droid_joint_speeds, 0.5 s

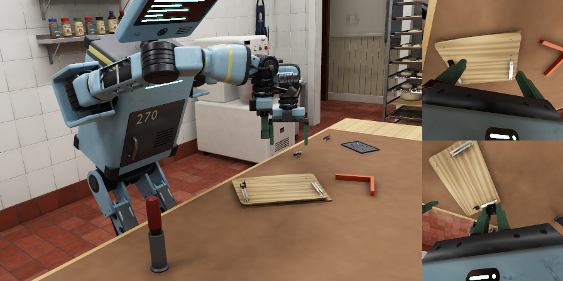R joints 134 -4 -108 68 116 -79 33, 518 76 1007, -1 3 -100, 56 -83 -3, 17. L joints 111 60 -89 112 87 -81 -14, 479 283 920, 7 -10 -99, 91 41 3, 110. Torso joints 422. Base. Camera 1190 -922 1352, -64 71 -29, 75 65 -6

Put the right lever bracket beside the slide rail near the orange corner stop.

[0.07, -0.03, -0.06, -0.02, 0.06, -0.01, -0.02, 1.00, 0.12, -0.06, -0.13, -0.12, 0.04, -0.12, -0.06, 0.00, -0.010, 0.000, 0.000, 0.000]
